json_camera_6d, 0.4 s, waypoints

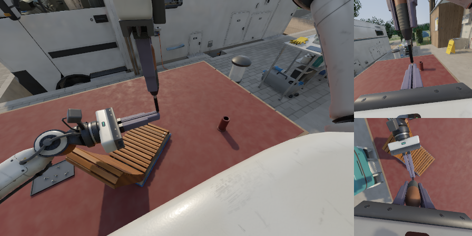R -65 -96 312, 0 64 77, -13 -76 64, 33. L -74 -8 408, 85 -27 44, 50 66 -56, 2. Base. Head -25 50. Camera 548, 0 -64 -77
{"right": {"position": [-0.065, -0.096, 0.312], "rotation": [-0.991, 0.104, -0.082, -0.132, -0.759, 0.638], "gripper": 0.033}, "left": {"position": [-0.074, -0.008, 0.408], "rotation": [0.139, -0.698, -0.702, 0.500, 0.662, -0.559], "gripper": 0.002}, "base": [0.000, 0.000, 0.000], "head": [-0.438, 0.872]}

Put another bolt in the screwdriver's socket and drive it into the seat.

{"right": {"position": [-0.065, -0.095, 0.312], "rotation": [-0.917, 0.308, -0.254, -0.400, -0.701, 0.590], "gripper": 0.000}, "left": {"position": [-0.074, -0.009, 0.407], "rotation": [0.136, -0.697, -0.704, 0.500, 0.662, -0.559], "gripper": 0.000}, "base": [0.000, 0.000, 0.000], "head": [-0.437, 0.872]}
